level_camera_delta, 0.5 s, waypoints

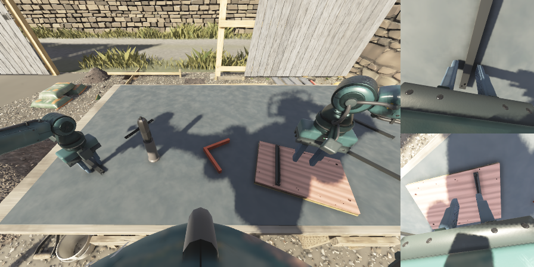R 307 355 272, 0 100 0, -94 0 34, 34. L -417 491 343, 0 100 0, 52 0 85, 34. Base. Head 0 43. Camera 506, 0 68 73, 100 0 0

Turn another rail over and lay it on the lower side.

R500501500500500499500 L500502500500498501467 B500500500 E499500
